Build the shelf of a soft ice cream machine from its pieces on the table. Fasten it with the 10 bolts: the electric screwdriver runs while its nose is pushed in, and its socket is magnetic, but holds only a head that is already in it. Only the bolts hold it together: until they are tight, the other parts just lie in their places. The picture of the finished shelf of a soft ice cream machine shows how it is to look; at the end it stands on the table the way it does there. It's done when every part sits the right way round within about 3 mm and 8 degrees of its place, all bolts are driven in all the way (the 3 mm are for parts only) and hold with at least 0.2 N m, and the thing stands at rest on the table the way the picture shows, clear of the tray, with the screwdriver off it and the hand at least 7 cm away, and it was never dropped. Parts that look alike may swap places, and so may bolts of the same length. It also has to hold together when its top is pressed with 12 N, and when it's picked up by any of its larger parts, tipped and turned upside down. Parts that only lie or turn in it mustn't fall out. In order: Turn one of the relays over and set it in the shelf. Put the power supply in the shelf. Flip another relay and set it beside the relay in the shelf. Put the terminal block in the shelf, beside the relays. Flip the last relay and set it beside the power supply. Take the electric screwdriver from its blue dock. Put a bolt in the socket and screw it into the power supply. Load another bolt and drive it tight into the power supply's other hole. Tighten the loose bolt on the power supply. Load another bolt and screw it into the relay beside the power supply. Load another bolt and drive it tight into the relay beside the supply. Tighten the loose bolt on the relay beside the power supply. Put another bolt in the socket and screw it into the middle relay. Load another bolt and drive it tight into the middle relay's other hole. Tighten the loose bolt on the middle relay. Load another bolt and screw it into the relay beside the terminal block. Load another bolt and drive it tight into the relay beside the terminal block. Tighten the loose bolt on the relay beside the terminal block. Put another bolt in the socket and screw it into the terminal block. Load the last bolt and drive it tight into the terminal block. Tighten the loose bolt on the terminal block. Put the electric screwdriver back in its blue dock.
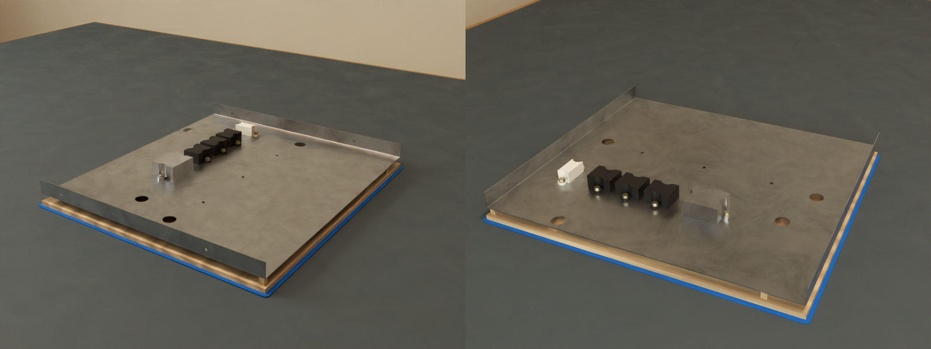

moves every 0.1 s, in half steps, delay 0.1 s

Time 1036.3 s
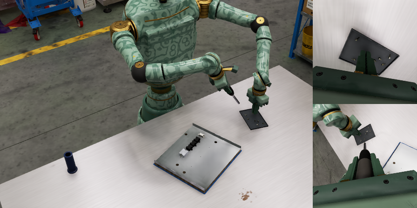C540 R566775600545586525506525403029e470739592 L610840630497600498549500413002e618745691

R437498458491498517500 L500512502
R431508451489500519500
R421514445487500521500
R414520440486500525500 L498500500
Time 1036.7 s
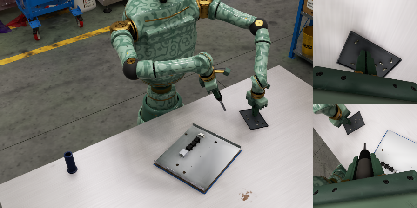C540 R552775591534592519503519402029e462733590 L610843630501600500549500413002e616746689

R412526440486500525500
R412532440486500525500
R412534442486500525500
R415534446486500525500
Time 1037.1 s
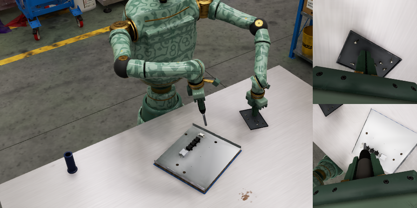C540 R533781578516598509501509400029e454729588 L610843630501600500549500413002e616747689

R431528457489500521500
R454516471493500514500
R475506484495500508500 L500498502
R488502495
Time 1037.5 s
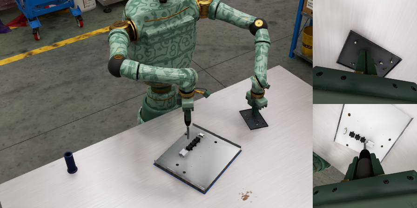C540 R520787569503600502500502400029e448727588 L610843630501600500549500413002e616747689

R496498500
hold
hold
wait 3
L500498500500500500515
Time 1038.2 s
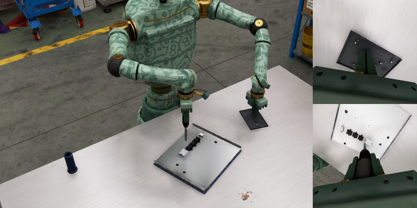C540 R517787568500600501500501400029e448727588 L610843630500600500549500413002e616747689

L500498500500500500507
hold
L498500502
hold
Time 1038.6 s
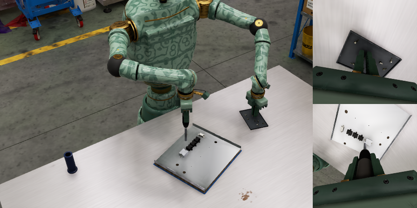C540 R517787568500600501500501400029e448727588 L610843630500600500549500413007e616747689

hold
L500490502
L500476500
L502458500
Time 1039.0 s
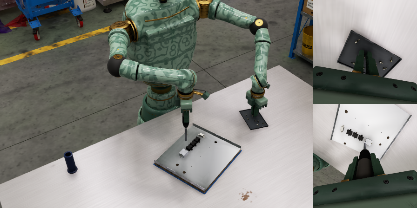C540 R517788568500600501500501400029e448727588 L610842630500600500549500413007e617746690

L500440502
L500440502
L500452502
L500470502
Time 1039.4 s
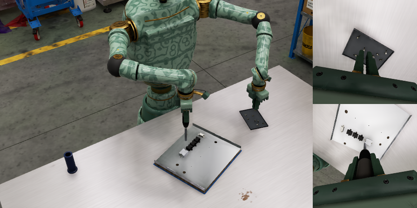C540 R517787568500600501500501400029e448727588 L610830630501600500549499413007e619739692

hold
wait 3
L500498500
hold
hold
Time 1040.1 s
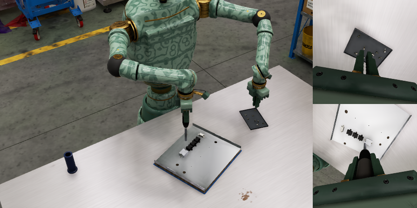C540 R517787568500600501500501400029e448727588 L610828630500600500549500413007e619737693

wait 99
L498502502500500500505
L500510502
L500522502500502500497
L500538502
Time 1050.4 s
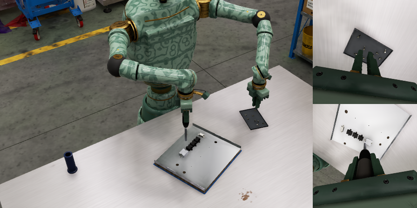C540 R517787568500600501500501400029e448727588 L610830630500600500549500413011e619738693

L498546504
L500538502
L500524500
L498512500
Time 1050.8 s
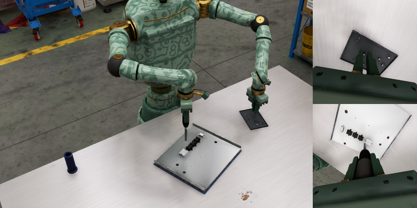C540 R517787568500600501500501400029e448727588 L610838631500600500549500413009e618743691

hold
L500498502
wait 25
L500500502
L500506500498502500500
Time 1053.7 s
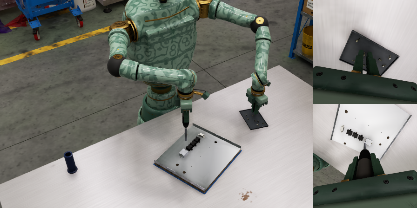C540 R517787568500600501500501400029e448727588 L610839631500600500549500413009e617744691

L500512500
L500514500500502500500
L500516500
L500512500
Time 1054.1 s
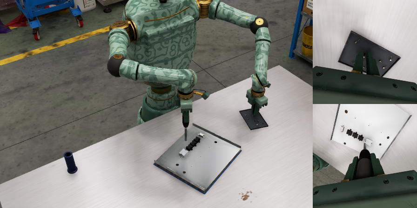C540 R517787568500600501500501400029e448727588 L610842630500600500547500412009e617746690

L500508500
L500506502
L500504502
L500502500
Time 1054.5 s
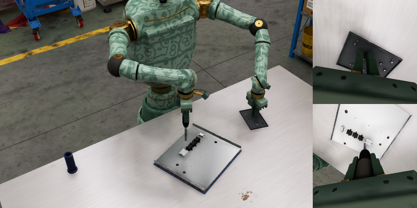C540 R517787568500600501500501400029e448727588 L611844630500600500547500412009e616747690

L500502500500500500503
L500502500500502500503
L500502502500500500495
hold
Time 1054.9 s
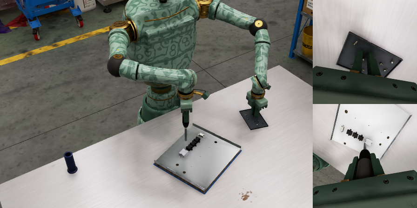C540 R517787568500600501500501400029e448727588 L611844630500600500547500412009e616747689

hold
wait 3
L498502502500500500495
hold
hold
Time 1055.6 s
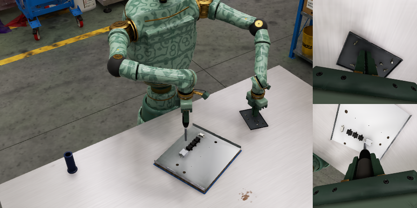C540 R517787568500600501500501400029e448727588 L610844630500600500547500412002e616747690

hold
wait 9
R506498504500500498500 L500496500
R519496513502500496500 L500484502
R540494527505500492500 L500472498493500512500
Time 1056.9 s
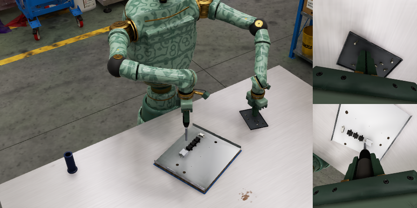C540 R518788568501600501500501400029e448727588 L610844630500600500547500412002e616747690

R561492542507500486500e530520502 L498470494482500533500
R579494555509500483500 L501476492473498546500
R586496560511500481500 L503486492471496548500
R588498560511500479500 L503488490471496550500
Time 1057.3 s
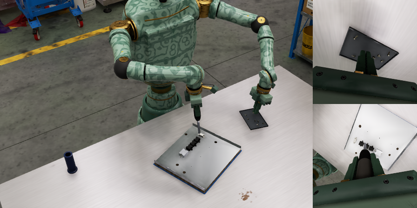C540 R533787578512599507500507400029e454731588 L610838629476596486548499412002e620748698

R588498560511500479500 L501484488468498556500
R586500562511500479500 L497480488471498548500
R586504562511500479500 L495478492480498531500
R586508560511500479500 L494480494491498513500
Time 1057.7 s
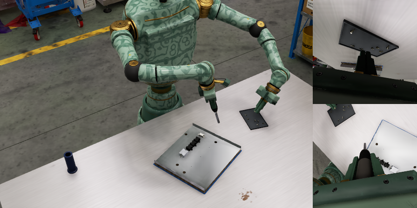C540 R552787591526595515502515401029e465737590 L610835626445577468550499413002e620758704

R584512560511500479500 L496490498498500504500
R584514558511500479500
R585516556511500479500
R581520553509500481500
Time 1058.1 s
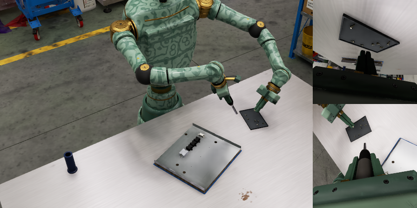C540 R572791603540588524505524403029e476744595 L609833626442574466550499413002e619758705

R575524551509500483500
R560526540507502486500
R536524524
R517518511 L498498500
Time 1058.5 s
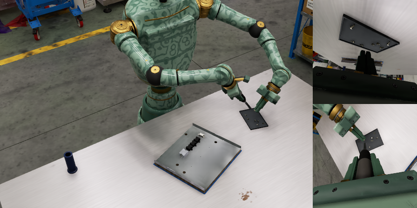C540 R586796613550582528507529405029e486752603 L610833626442574466550499413002e619758705

hold
hold
hold
hold
hold
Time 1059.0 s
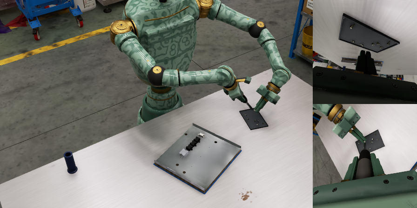C540 R588798613550582528507528404029e488753604 L609833626442574466550499413002e619758705

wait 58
L498498500
L492494499500500502500
L488492497
L486490497
L488490497498500500500
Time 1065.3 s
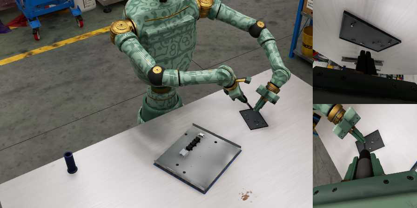C540 R588798613550582528507528404029e488753604 L608832625441574466550500413002e619758705

L492490497
L494492498
hold
L498496498
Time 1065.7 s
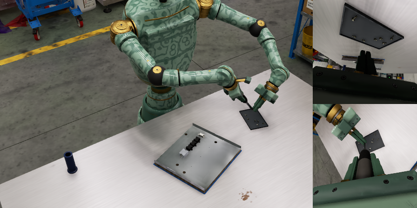C540 R588798613550582528507528404029e488753604 L606831624442573465550499413002e620758706

L498496500
hold
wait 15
L498496500
L498494500
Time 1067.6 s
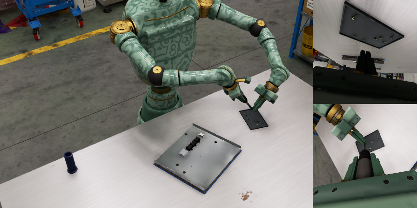C540 R588798613550582528507528404029e488753604 L606830624441573465550499413002e620757706

L498492498
L496492498
L494492498
L494490498
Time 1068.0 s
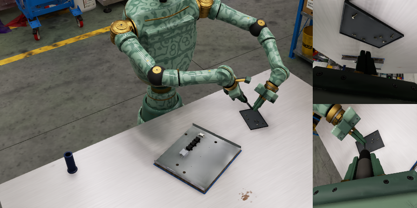C540 R588798613550582528507528404029e488753604 L606830624442574466550499413002e620757706

L494490498
hold
hold
L498498500
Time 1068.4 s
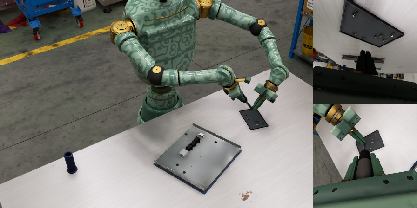C540 R587798613550582528507529404029e488753604 L606829624442574466550499413001e620756706

L500500500
L502502502
L502502502
hold
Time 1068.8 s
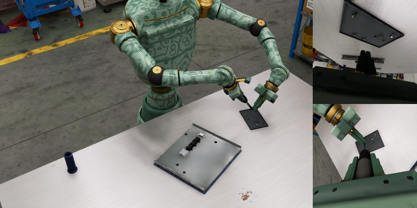C540 R588798613550582528507528404029e488753604 L606829624442574466550499413001e620757706

R498498500502498500500 L500500502
hold
hold
hold
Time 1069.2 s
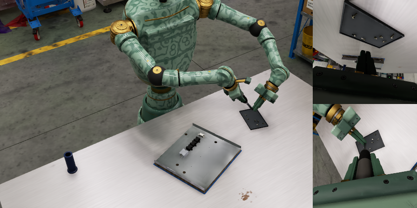C540 R588799613550582529508529405029e488754604 L606830624441573465550499413001e620757706

R498496502
hold
hold
hold
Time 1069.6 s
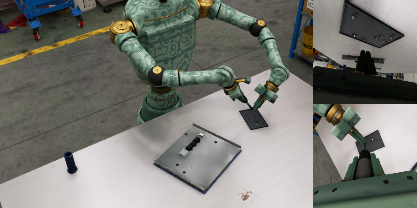C540 R588798613550582529508529405029e488754604 L606830624441573465550499413001e620757706

hold
hold
hold
hold
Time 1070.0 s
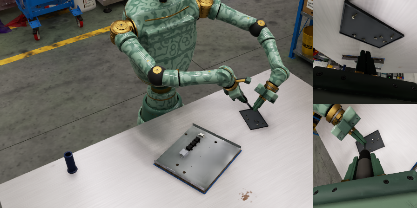C540 R588798613550582529508529405029e488754604 L606830624441573465550499413001e620757706

hold
hold
hold
hold
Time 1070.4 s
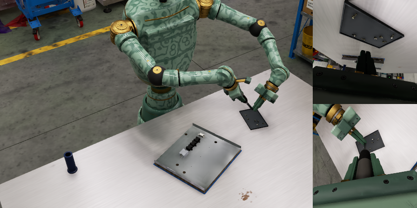C540 R588798613550582529508529405029e488754604 L606830624441573465550499413001e620757706

hold
hold
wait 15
L500500500500500500515
L500500500500500500508
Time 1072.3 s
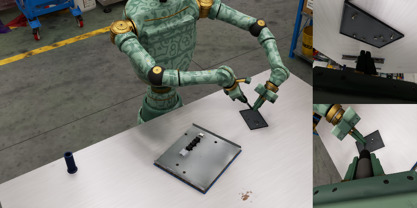C540 R588798613550582529508529405029e488754604 L606830624441573465550499413004e620757706

hold
hold
hold
R494490498 L502506504
R486480493498502500500 L510518507
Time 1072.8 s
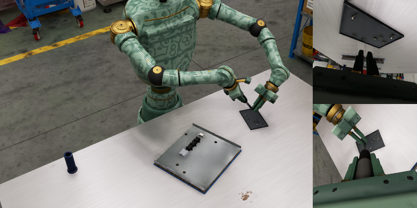C540 R588798613550582529508529405029e488753604 L606830624441573465550499413009e620757705

R465474478496502506500 L518520497507504482500
R440476460493500514500 L527516484517510459500
R421478447491498519500 L534506472522516443500
R411482444489498521500 L536498466526518438500
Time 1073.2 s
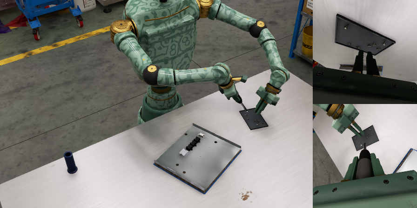C540 R578794607544586525505525403029e483749600 L611834622455586475545497411009e619756701

R412484442489500521500e450468469 L536500466528518438500
R412486440489500521500 L536506468528518442500
R412488440489500521500 L528514476521512457500
R414490438487500521500 L513520489511506479500
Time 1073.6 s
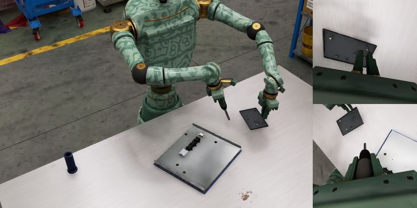C540 R559791594530594517502517402029e472742593 L619836615494600496531499405009e612748683

R414498440486500523500 L504518500505502492500
R414502440488500523500 L502508502
R414506440488500523500
R416508440489500521500
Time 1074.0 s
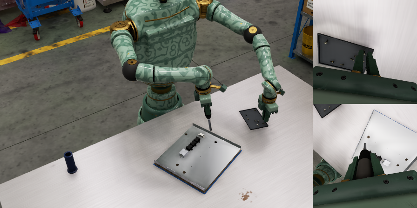C540 R540791581514599508500508400029e463735590 L620839614499600500530500405009e607750677

R425518447489500519500
R437532458491500515500
R460538475495500510500
R483534491498500504500
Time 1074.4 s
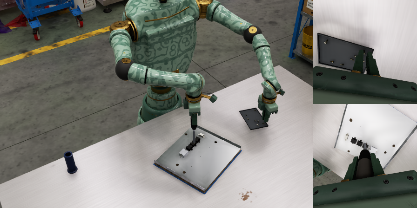C540 R526796571501600501499501400029e456732588 L620839614499600500530500404009e607750677

R496520500
hold
hold
hold
hold
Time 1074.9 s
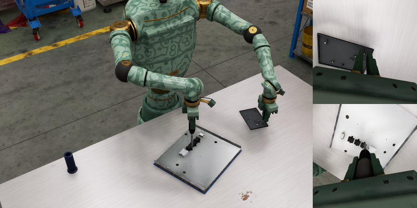C540 R525800570501600501500501400029e455735588 L620839614499600500530500405009e607750677

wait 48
R500498502
R500502502
R500506502
R498506502
R498506502
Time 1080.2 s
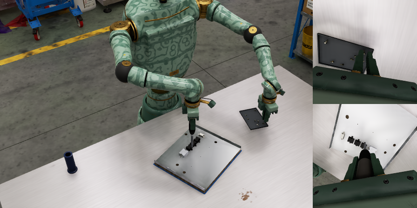C540 R525802570500600501500501400029e455735588 L620839614499600500530500405009e607750677

R498506502
R500506502
R500504500
R500504500
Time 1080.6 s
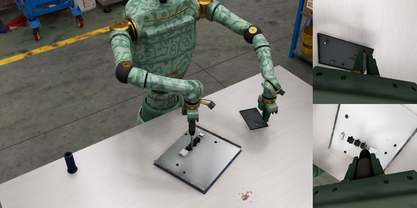C540 R525804570501600501500501400029e455736588 L620839614499600500530500405009e607750677

R500504502
R498506502
R498498500
R500496500
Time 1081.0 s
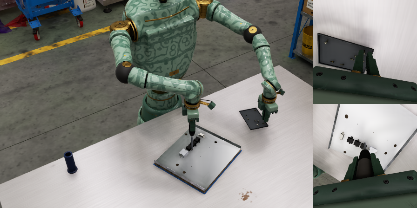C540 R525804570501600500500500400029e456737588 L620839614499600500530500405009e607750677

hold
hold
hold
hold
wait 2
